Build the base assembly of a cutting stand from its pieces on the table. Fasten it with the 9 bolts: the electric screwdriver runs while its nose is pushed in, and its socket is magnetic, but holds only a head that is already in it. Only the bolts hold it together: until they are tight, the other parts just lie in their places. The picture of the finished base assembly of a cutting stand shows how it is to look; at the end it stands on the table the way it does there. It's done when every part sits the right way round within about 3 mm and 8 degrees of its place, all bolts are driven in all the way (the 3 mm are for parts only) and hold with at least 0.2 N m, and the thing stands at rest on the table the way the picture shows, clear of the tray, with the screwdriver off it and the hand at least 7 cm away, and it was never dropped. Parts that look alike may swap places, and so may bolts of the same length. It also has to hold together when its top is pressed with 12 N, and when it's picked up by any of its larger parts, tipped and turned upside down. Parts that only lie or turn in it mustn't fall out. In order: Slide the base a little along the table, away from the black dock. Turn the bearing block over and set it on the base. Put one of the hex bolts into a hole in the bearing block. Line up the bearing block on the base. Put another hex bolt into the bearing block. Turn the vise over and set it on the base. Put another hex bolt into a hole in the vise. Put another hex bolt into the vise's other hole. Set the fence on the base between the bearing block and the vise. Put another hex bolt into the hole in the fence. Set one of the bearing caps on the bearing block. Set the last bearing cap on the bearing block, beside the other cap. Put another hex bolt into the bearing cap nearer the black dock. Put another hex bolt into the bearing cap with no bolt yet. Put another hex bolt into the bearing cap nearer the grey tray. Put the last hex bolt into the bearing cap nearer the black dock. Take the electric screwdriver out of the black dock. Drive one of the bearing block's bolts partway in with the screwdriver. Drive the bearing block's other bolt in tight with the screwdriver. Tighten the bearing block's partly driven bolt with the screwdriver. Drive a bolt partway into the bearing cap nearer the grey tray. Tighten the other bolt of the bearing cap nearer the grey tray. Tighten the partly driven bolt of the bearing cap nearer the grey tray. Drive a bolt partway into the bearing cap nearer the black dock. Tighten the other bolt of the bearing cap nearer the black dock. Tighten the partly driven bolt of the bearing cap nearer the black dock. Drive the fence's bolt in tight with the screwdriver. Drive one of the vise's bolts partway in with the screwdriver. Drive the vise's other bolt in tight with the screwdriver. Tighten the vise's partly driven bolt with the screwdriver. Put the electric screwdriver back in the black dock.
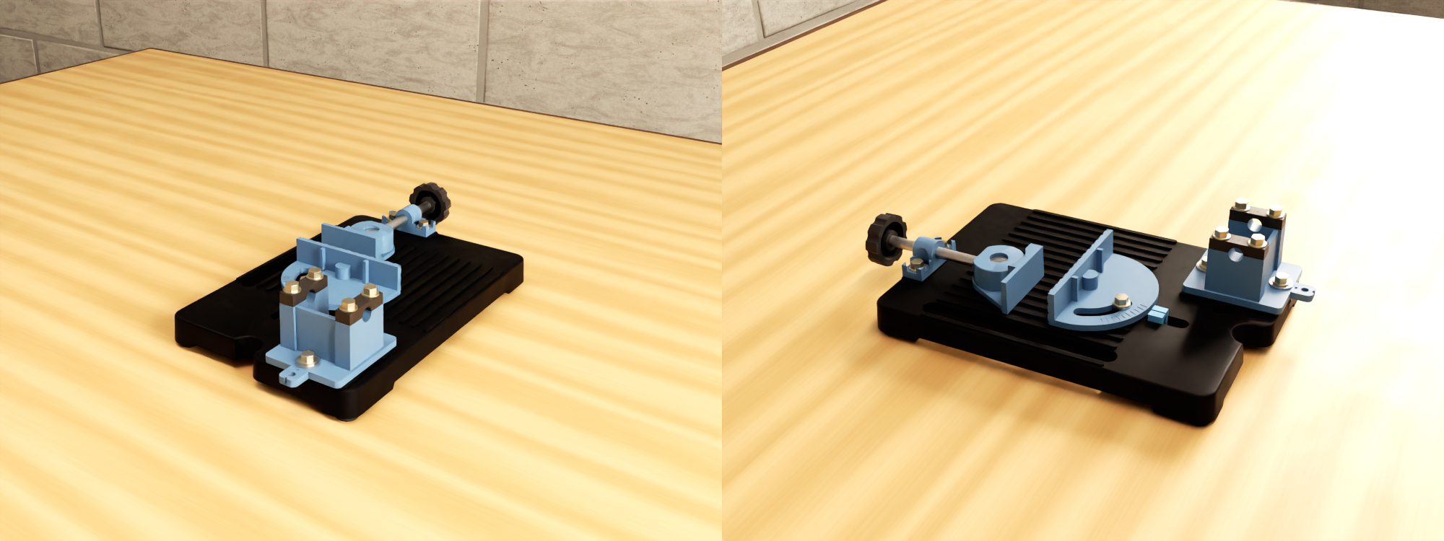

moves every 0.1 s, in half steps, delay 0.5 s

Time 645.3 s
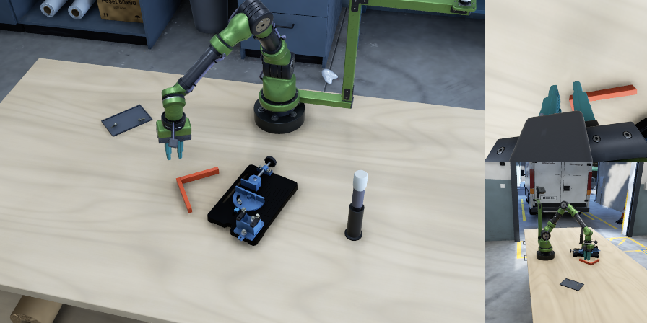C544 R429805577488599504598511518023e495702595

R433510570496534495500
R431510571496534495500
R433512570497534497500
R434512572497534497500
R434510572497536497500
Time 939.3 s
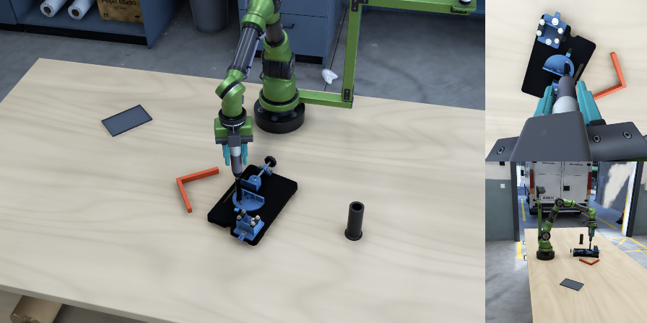C544 R482770532500600496400500497034e506694607

R541498548500490500500
R541498548500490500500
R541498548502492499500
R540500546502492499500
R535500540500492500500
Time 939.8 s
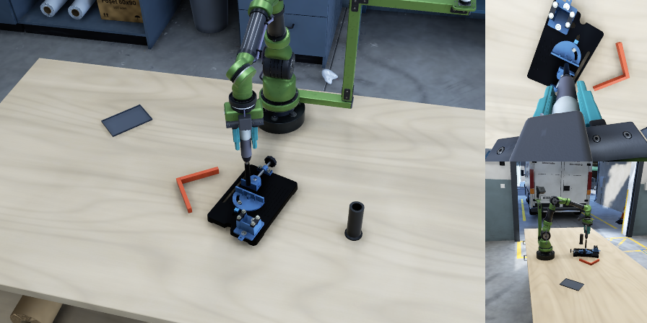C544 R491766543500600495400500490034e511690620

R526498533500494500500
R514496518
hold
hold
R500500500
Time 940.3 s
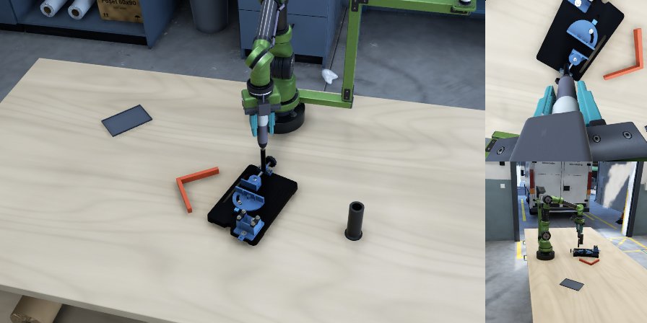C544 R502766556501600495402500482034e516689633

hold
R500498500
hold
hold
hold
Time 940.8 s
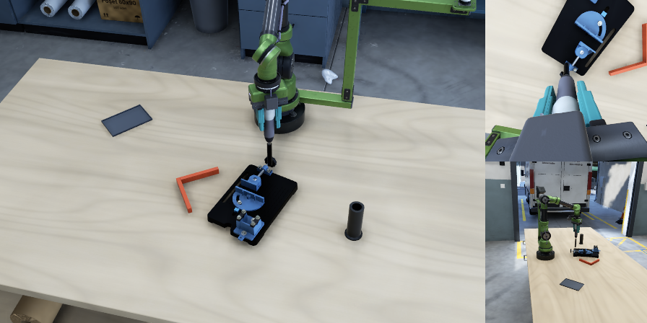C544 R505766559501600495402500480034e516689636

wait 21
R498504505
R494510511500502500500
R492516512
R494518507502502499500
R497516503
R500512500
R500506500
R500502500
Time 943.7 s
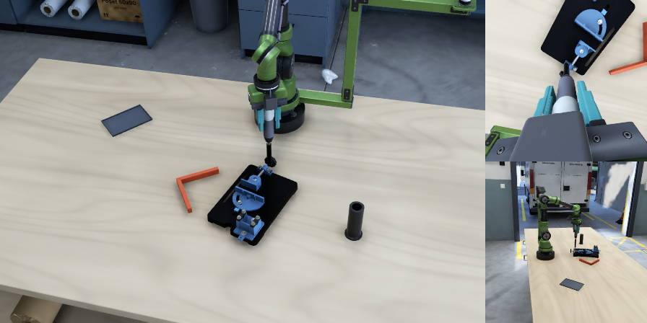C544 R504768560501600495402500481034e517689637

hold
hold
hold
hold
hold
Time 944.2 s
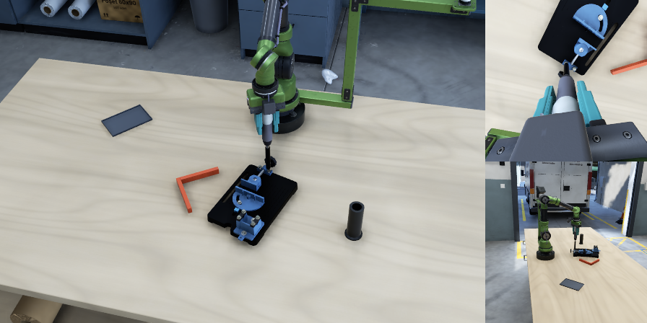C544 R503772561501600496402500481034e516689636

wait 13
R500502500
R500506500
R500506500
R500504500
R502502499
R503502501
R504502500
hold
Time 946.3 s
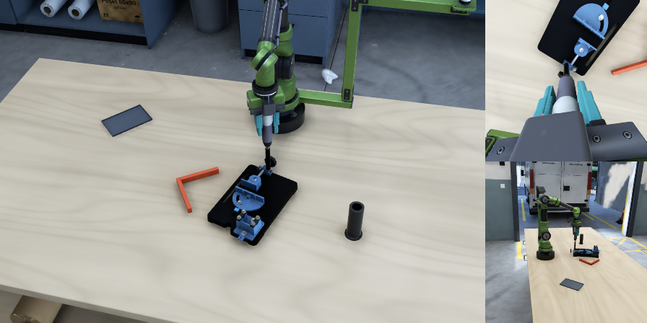C544 R503773561501600496402500481034e516689635

R503500501
R501500502
hold
R501500502500500500500
hold
